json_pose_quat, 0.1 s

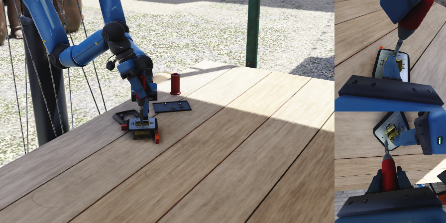R 646 -266 179, 48 7 -87, -15 99 0, 38. L 616 -230 72, 47 -65 -60, -81 -59 0, 0. Base. Camera 1512 -1474 740, -50 77 -39, 84 53 -2
{"right": {"position": [0.646, -0.266, 0.179], "rotation": [0.250, -0.072, 0.965, 0.019], "gripper": 0.038}, "left": {"position": [0.616, -0.230, 0.072], "rotation": [0.203, 0.797, -0.407, 0.398], "gripper": 0.000}, "base": [0.000, 0.000, 0.000]}

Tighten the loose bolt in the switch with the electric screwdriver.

{"right": {"position": [0.646, -0.265, 0.177], "gripper": 0.028}, "left": {"position": [0.615, -0.230, 0.071], "rotation": [0.203, 0.798, -0.407, 0.396]}}
